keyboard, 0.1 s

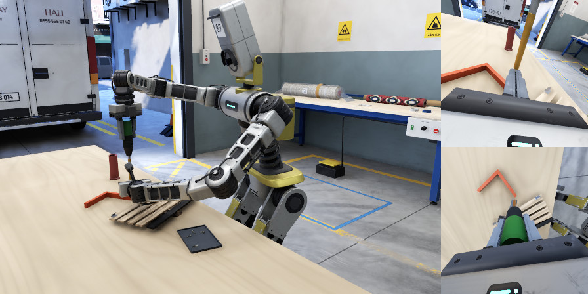R -349 285 1338, 0 100 0, 70 0 71, 37. L -345 471 1329, -37 17 92, 93 0 37, 1. Base. Camera 1306, 0 24 97, 100 1 0

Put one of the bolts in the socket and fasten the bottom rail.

R> d1 q9 x37 L> x1
